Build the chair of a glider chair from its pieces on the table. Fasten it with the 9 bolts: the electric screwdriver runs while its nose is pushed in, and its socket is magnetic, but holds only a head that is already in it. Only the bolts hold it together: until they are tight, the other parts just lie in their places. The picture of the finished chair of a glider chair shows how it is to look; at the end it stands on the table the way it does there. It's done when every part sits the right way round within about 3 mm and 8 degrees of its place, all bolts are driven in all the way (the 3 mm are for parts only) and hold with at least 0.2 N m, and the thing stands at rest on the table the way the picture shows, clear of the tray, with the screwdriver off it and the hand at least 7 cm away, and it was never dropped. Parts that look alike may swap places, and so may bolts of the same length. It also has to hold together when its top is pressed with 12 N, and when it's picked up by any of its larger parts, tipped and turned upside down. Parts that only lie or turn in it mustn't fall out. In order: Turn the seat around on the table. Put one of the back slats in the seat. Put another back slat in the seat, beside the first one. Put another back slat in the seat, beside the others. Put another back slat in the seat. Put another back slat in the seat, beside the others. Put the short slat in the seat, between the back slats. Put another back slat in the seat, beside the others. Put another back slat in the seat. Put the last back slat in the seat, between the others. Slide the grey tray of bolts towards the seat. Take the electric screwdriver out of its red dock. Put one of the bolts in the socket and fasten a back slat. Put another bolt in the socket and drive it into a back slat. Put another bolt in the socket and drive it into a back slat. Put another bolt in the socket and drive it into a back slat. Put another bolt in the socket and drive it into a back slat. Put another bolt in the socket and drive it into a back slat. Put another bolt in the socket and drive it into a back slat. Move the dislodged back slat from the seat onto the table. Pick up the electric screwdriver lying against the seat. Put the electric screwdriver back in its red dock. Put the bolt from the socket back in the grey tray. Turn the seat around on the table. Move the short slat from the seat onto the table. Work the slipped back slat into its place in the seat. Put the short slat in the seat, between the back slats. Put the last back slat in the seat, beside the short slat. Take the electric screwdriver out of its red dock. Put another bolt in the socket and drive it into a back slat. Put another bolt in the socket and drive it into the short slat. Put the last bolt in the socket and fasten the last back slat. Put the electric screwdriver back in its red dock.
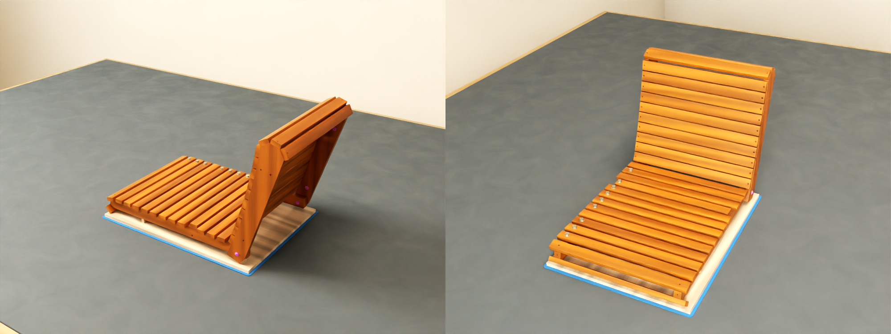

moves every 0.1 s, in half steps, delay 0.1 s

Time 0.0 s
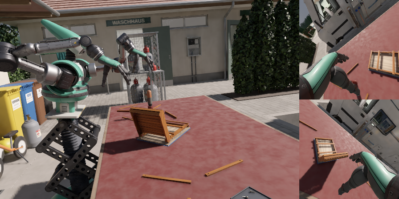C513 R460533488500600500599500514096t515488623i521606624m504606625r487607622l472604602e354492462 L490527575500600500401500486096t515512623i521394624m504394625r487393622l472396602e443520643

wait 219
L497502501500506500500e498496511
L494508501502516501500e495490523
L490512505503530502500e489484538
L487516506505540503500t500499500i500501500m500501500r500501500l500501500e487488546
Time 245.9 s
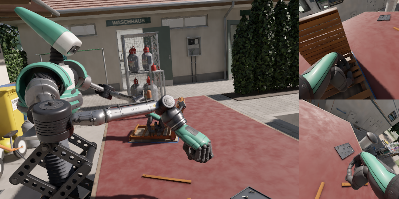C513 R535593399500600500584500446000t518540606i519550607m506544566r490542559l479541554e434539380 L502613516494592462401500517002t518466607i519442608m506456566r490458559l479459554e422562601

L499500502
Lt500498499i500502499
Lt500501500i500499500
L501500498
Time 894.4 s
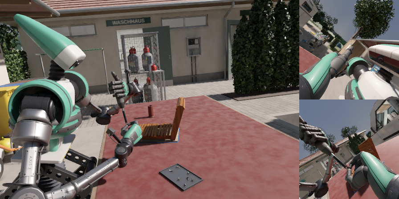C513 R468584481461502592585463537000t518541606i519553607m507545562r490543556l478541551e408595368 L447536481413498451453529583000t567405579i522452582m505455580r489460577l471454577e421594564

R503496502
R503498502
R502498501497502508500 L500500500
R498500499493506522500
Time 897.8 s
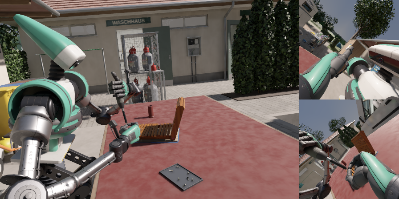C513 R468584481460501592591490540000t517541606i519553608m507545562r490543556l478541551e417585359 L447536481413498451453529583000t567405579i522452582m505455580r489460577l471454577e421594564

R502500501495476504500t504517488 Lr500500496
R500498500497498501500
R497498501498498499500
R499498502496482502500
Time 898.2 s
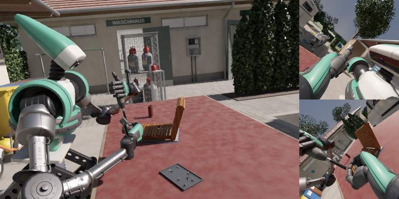C513 R468584482446502584584495554000t517541606i519553608m507545562r490543556l478541551e425582359 L447536481413498451452529583000t567405579i522452582m505455580r489460577l471455577e421593564

R502498501494468506500
R503498502493466507500
R502498501
R500498500498498499500
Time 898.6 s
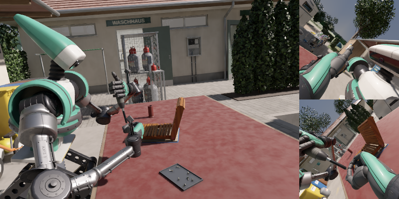C513 R467584481432502574574499568000t517541606i519553608m507545562r490543556l478541551e432582362 L447536481413498451452529583000t567405579i522452582m505455580r489460577l471455577e420593564

R497498498501508498500
hold
hold
hold
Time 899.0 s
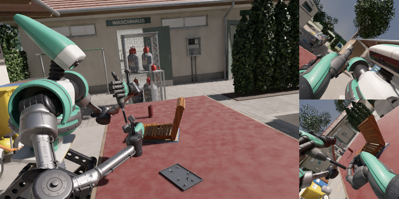C513 R467584481433502574574499567000t517541606i519553608m507545562r490543556l478541551e431582362 L447536481413498451452529583000t567405579i522452582m505455580r489461577l471455577e421593564

hold
hold
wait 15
R499498502498498499500
R499498502496484502500
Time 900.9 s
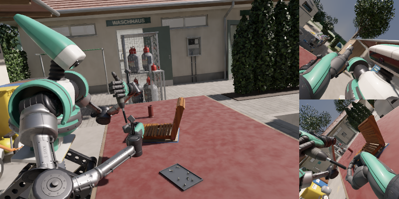C513 R467584481433502574574499567000t517541606i519553608m507545562r490543556l478541551e431582362 L447536481413498451452529583000t567405579i522452582m505455580r489461577l471455577e421593564

R501498503494470506500
R502498504493462507500t505518488e555502533
R502498504494466506500
R500498500497486501500
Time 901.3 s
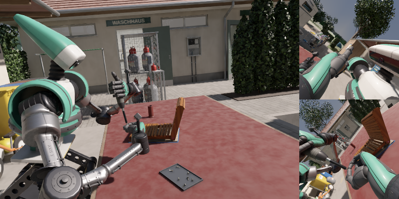C513 R467584481421502562562503579000t517541606i519553608m507545562r490543556l478541551e438583366 L447536481413498451452529583000t567405579i522452582m505455580r489461577l471455577e421593564

hold
R497498501499492502500 Lr500500496
R499498502497476505500
R502498504494466506500
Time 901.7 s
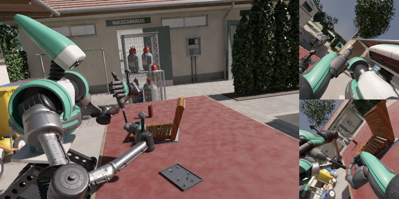C513 R467584481416502555555505583000t519541606i519553608m507545562r490543556l478541551e441583368 L447536481413498451452529583000t567405579i522452582m505455580r489461577l471455577e421594564

R502498504494470506500
R501498503497488501500
R498498499501506498500
hold
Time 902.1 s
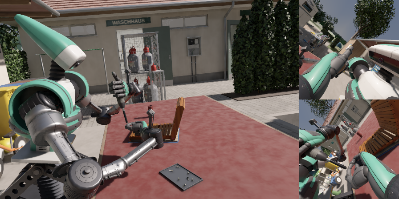C513 R467584481408500539539509592000t519541606i519553608m507545562r490543556l478541551e448584375 L447536481413498451452529583000t567405579i522452582m505455580r489461577l471455577e421594564

hold
hold
hold
hold
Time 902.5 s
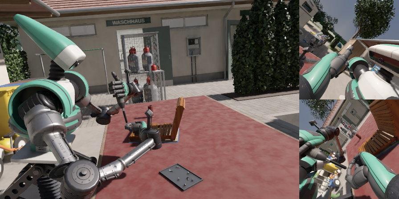C513 R467584481410501543543508590000t519541606i519553608m507545562r490543556l478541551e446584374 L447536481413498451453529583000t567405579i522452582m505455580r489461577l471455577e421594564

hold
hold
hold
Rt503517487
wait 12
R500498500497492501500
R501496498495478504500
R503496499494466506500t502517487
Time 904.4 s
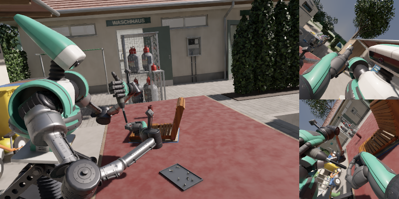C513 R467584481408501540540510591000t519541606i519553608m507545562r490543556l478541551e447584374 L447536481413498451453529583000t567405579i522452582m505455580r489461577l471455577e421594564

R501498503493460507500
R501498503495474504500e534492536
R499498502500496500500
R498498499501500498500
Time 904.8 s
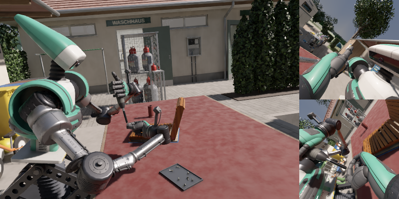C513 R467584480402498520520514597000t519541606i519553608m507545562r490543556l478541551e454583383 L447536481413498451453530583000t567405579i522452582m505455580r489461577l471455577e421594564

R498498499496484502500
R501498503494468506500
R501500506494464506500
hold
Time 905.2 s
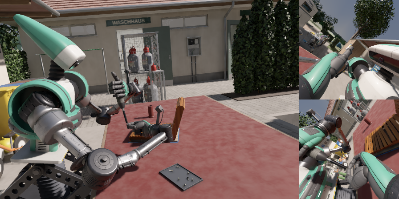C513 R467583480400496508507516598000t519541606i519553608m507545562r490543556l478541551e457583387 L447536481413498451453530583000t567405579i522452581m505455580r489461577l471455577e421594564

R498498499500498500500
R498498496501508498500
R499498497501508498500
R500500500
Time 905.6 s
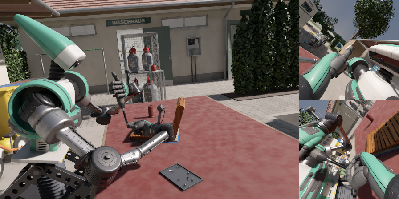C513 R467583479400496505504517598000t519541606i519553608m507545562r490543556l478541551e459583390 L447536481413498451453530583000t567405579i522452581m505455580r489461577l471455577e421594564

hold
hold
hold
hold
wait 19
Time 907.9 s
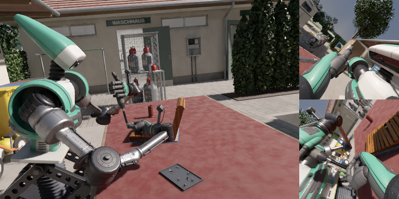C513 R467584480400496506505517598000t519541606i519553608m507545562r490543556l478541551e459583389 L447536481413498451453530583000t567405579i522452581m505455580r489461577l471455577e421594564

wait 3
R500498500
hold
hold
Rt501510493i502491494
Rt500501500i500499500
Rt500499500i500501500
Rt500498500i500502500
Rt500497500i500503500
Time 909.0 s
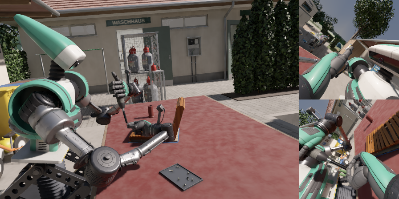C513 R467583480400496506505517598000t519541607i519553608m507545562r490543556l478541551e459583389 L447536481413498451453530583000t567405579i522452581m505455580r489461577l471455577e421594564

Rt500496500i500503500
Ri500503500m500499503r500499502l500499501
Rt499498500i499502500m500498507r500498504l501497503
Rm500498507r500499503l500498505
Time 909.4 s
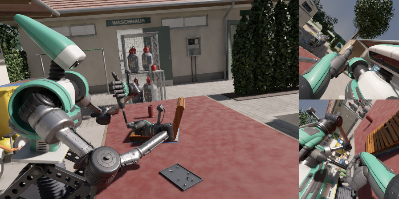C513 R467583480400496506505517598000t519537606i519557608m507545563r490543557l478541551e459583389 L447536481413497451453529583000t567405579i522452581m505455580r489461577l471455577e421594564

Rm500499507r500499506l500499503
R507500500m500500502l500500502 L499494502
R522502500m500500502r500499505l501500502 L497482505
R533510507494500494500m500500502r500500502 L502478516501496498500
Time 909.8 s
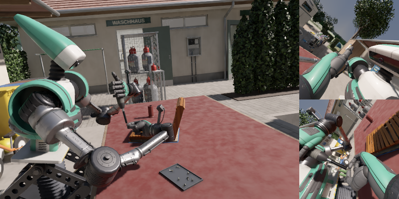C513 R467584480400496506505517598000t518536606i518558608m507543571r490541563l478539555e459583389 L447536481413497451453529583000t567405579i522452581m505455580r489461577l471455577e421594564

R536522526482502484500r500500502l500500502 L509484534502488501500
R529536547473506472500r500500501l500500502 L520498554502480504500
R521544564466510461500m500501501e533464526 L528510566501474506500
R515550572464514453500m500501501l500500502 L534518572503470507500
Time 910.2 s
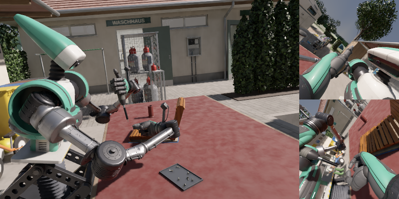C513 R474588484400506508509526596000t518536606i518558608m507542573r490541566l479539558e463580395 L449534487417496445446528579000t567405579i522452581m505455580r489461577l471455577e417592568

R516546575466518446500 L536522576503468507500
R518544574470520444500 L538526577503468507500e434486536
R521538574476522441500 L539526578503468507500
R526532574482522440500 L538524577502468508500
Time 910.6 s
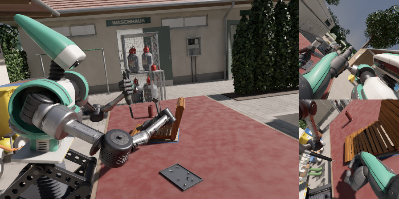C513 R479600501412546513534541585000t518536606i518558608m507543574r490540566l478539560e470571402 L458539503433493426427523564000t567405579i522452581m505455580r489461577l471455577e401590577

R530524575487522439500 L537524579502468508500
R534516572493524438500 L535524578505468508500
R534508572498524437500 L535524578505468508500
R533500574506522437500e514472533 L536524576503468507500
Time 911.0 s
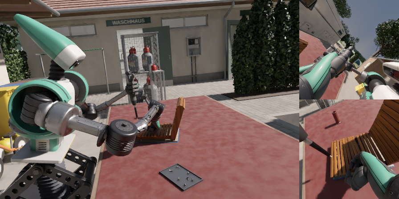C513 R486606514436575518558531575000t518536606i518558608m507543574r490540566l478539560e473566407 L466543516450491414414517548000t567405579i522452581m505455580r489461577l471455577e393588579

R533492574510518437500 L536524573503470507500
R529484572513516439500 L533524567503472507500
R524478569516514443500 L530522560503474507500
R519474563517512449500 L525524552503476507500r500500496e480494506
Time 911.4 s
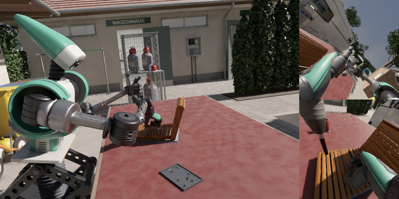C513 R494606529475593528574500568000t518536606i518558608m507543574r490540566l478539560e475562414 L474548531470490405405512529000t567405579i522452581m505455580r489461577l471455577e387588580

R514474552518510454500 L523524546504480505500
R511476545516508460500 L517526535502486504500
R508476539516506468500 L510526521502490501500
R504480531513504473500e491512521 L503528509502494501500
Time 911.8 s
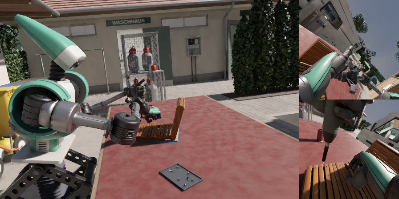C513 R499601540507592538573469561000t518536606i518558608m507543574r490540566l478539560e474565421 L479553540484490402401508515000t567405579i522452581m505455580r489461577l471455577e383587580

R505484522511502479500 L501526503
R502488516507502486500 L500518500
hold
hold
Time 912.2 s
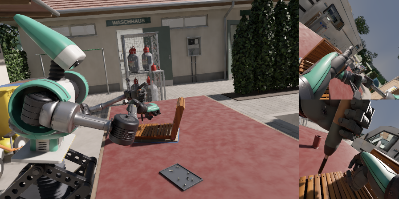C513 R501597546521587545568454557000t518536606i518558608m507543574r490540566l478539560e473567424 L480559542487490401401507513000t567405579i522452581m505455580r489461577l471455577e382589578

hold
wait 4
L498498499
hold
R500498500
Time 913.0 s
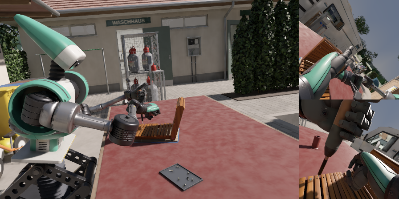C513 R501597546522587545568454556000t518536606i518558608m507543574r490540566l478539560e473568424 L480559542487490401401507513000t567405579i522452581m505455580r489461577l471455577e382589578

L498498499502500501500
hold
hold
L500498500
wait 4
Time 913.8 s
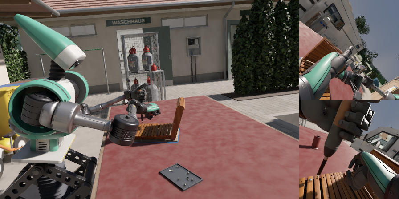C513 R501597546522587545568454556000t518536606i518558608m507543574r490540566l478539560e473568424 L480559542487490401401506513000t567405579i522452581m505455580r489461577l471455577e382589578

hold
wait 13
L498500499504500498500
L497504498505500496500
L497506498
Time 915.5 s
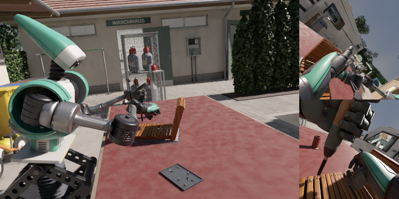C513 R501597546522587545568454556000t518536606i518558608m507543574r490540566l478539560e473568424 L480559542487491401401507513000t567405579i522452581m505455580r489461577l471455577e382589578

L498506499
L498504499
L498504499
L498504499
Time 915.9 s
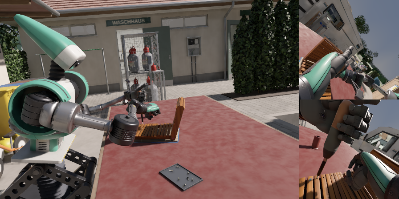C513 R501597546522587545568454556000t518536606i518558608m507543574r490540566l478539560e473568424 L479561542486492401401508513000t567405579i522452581m505455580r489461577l471455577e382589578

L500504500
L500504500
L500504500
hold
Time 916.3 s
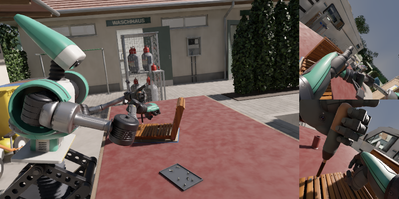C513 R501597546522587545568454556000t518536606i518558608m507543574r490540566l478539560e473568424 L479562542486492401401508513000t567405579i522452581m505455580r489461577l471455577e382589577

hold
hold
hold
hold
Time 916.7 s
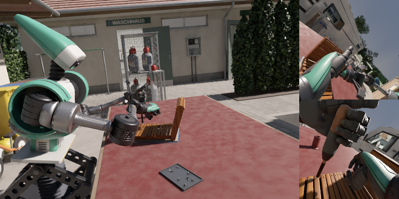C513 R501597546522587545568454556000t518536606i518558608m507543574r490540566l478539560e473568424 L479563542486492401401508513000t567405579i522452581m505455580r489461577l471455577e381590577

hold
hold
hold
hold
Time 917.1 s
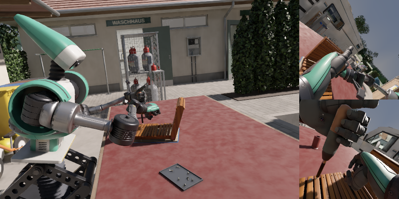C513 R501597546522587545568454556000t518536606i518558608m507543574r490540566l478539560e473568424 L479563542486492401401508513000t567405579i522452581m505455580r489461577l471455577e381590577

hold
hold
hold
hold
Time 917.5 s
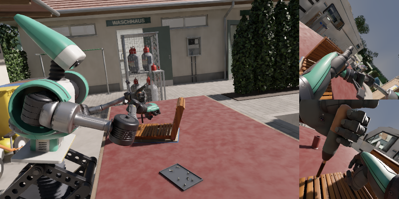C513 R501597546522587545568454556000t518536606i518558608m507543574r490540566l478539560e473568424 L479563542486492401401508513000t567405579i522452581m505455580r489461577l471455577e382590577

hold
hold
hold
hold
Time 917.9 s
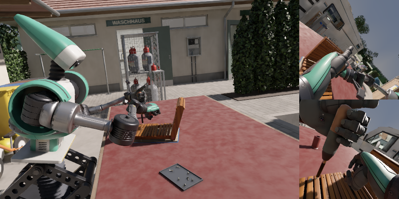C513 R501597546522587545568454556000t518536606i518558608m507543574r490540566l478539560e473568424 L479563542486492401401508513000t567405579i522452581m505455580r489461577l471455577e382590577

hold
hold
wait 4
L498500499
hold
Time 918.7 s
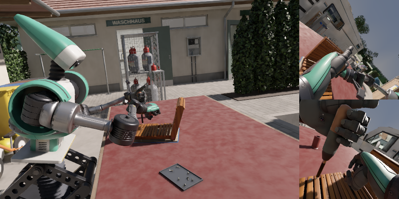C513 R501597546522587545568454556000t518536606i518558608m507543574r490540566l478539560e473568424 L479563542486492401401508513000t567405579i522452581m505455580r489461577l471455577e382590577

L501500498
hold
L501500498
L500502500
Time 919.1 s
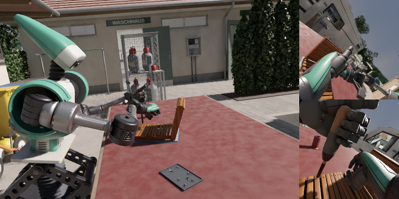C513 R501597546522587545568454556000t518536606i518558608m507543574r490540566l478539560e473568424 L480563542486492401401508513000t567405579i522452581m505455580r489461577l471455577e382590577

L498502499
L498502499
L498504499
hold
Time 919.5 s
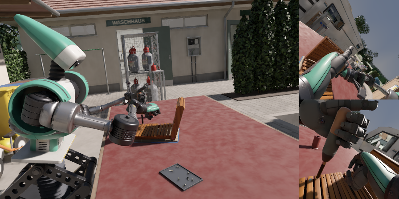C513 R501597546522587545568454556000t518536606i518558608m507543574r490540566l478539560e473568424 L480564541487492401401508513000t567405579i522452581m505455580r489461577l471455577e382590577

hold
hold
hold
hold
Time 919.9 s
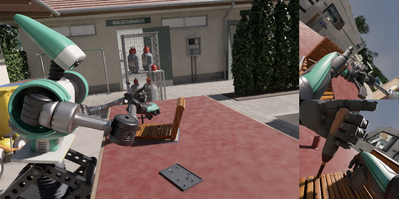C513 R501597546522587545568454556000t518536606i518558608m507543574r490540566l478539560e473568424 L480564541486492401401508513000t567405579i522452581m505455580r489461577l471455577e382590577

hold
hold
hold
hold
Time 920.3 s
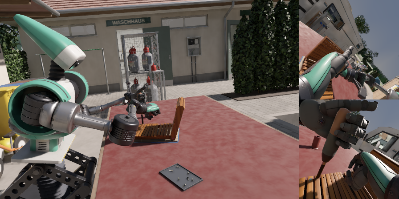C513 R501597546522587545568454556000t518536606i518558608m507543574r490540566l478539560e473568424 L480564541486493401401508513000t567405579i522452581m505455580r489461577l471455577e382590577

hold
hold
hold
hold
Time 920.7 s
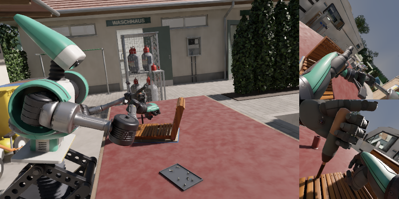C513 R501597546522587545568454556000t518536606i518558608m507543574r490540566l478539560e473568424 L480564541486493401401508513000t567405579i522452581m505455580r489461577l471455577e382590577

hold
hold
hold
hold
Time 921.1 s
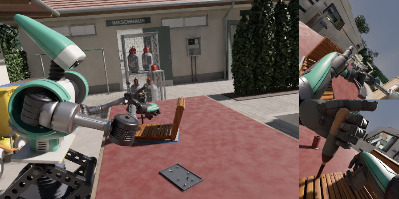C513 R501597546522587545568454556000t518536606i518558608m507543574r490540566l478539560e473568424 L480564541486493401401508513000t567405579i522452581m505455580r489461577l471455577e382590577

hold
hold
hold
hold
